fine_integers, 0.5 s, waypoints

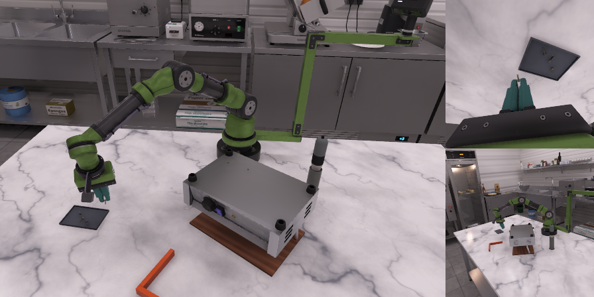R 346 -387 61, -29 -5 -95, 39 -92 -8, 6. Camera 1017 -8 666, -85 -4 -53, -6 100 2
34592,-38711,6120,-30253,-6373,4712,606

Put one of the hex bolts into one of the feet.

32453,-28727,12026,-27310,1630,3564,13
